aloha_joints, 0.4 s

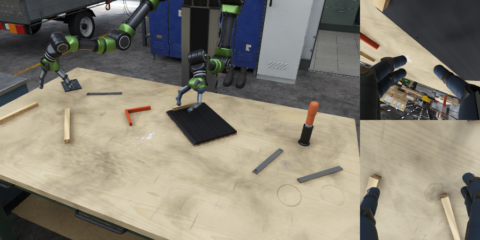R joints 25 47 60 -27 -77 -137, 686 -552 111, 0 1 -100, -37 93 1, 126, tips 0 -75 146, 12 74 147, -12 74 147. L joints -10 9 111 -25 -86 -78, 635 136 91, 58 -36 -73, 20 93 -30, 43, tips 0 31 146, 12 -29 146, -12 -29 147. Torso joints 521. Base. Camera 1777 516 764, -80 -28 -53, -33 94 0
[-0.175, 0.160, 1.930, -0.438, -1.496, -1.355, 0.34, 0.000, 0.031, 0.146, 0.012, -0.029, 0.146, -0.012, -0.029, 0.147, 0.435, 0.812, 1.053, -0.468, -1.346, -2.396, 1.00, 0.000, -0.075, 0.146, 0.012, 0.074, 0.147, -0.012, 0.074, 0.147, 0.521, 0.000, 0.000, 0.000]

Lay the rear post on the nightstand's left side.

[-0.172, 0.160, 1.927, -0.435, -1.493, -1.356, 0.34, 0.000, 0.031, 0.146, 0.012, -0.029, 0.146, -0.012, -0.029, 0.147, 0.432, 0.814, 1.049, -0.472, -1.347, -2.394, 1.00, 0.000, -0.075, 0.146, 0.012, 0.074, 0.147, -0.012, 0.074, 0.147, 0.521, -0.005, -0.024, 0.104]
